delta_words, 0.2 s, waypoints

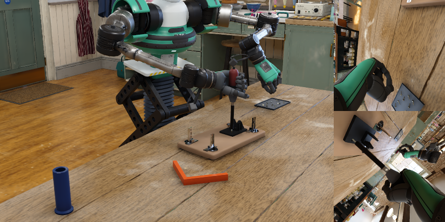R 280 406 1459, 93 11 -36, 33 23 92, 0, tips 35 62 103, 20 36 70, 5 35 71, -9 30 67, -22 29 67. L 414 501 1790, 25 86 44, -51 -27 82, 0, tips 18 -43 106, 19 -52 107, 7 -45 63, -10 -43 56, -22 -42 51. Base. Camera 594, 0 31 95, 100 1 0

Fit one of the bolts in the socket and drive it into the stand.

R left 1 up 1 tipaway 0t499503499i500509488m500506482r499510482l501510478 L right 7 down 6 away 16 tipaway 15 cw 18 tipleft 10t503480485i504518486m500500500r500501500l500500500 B500501500
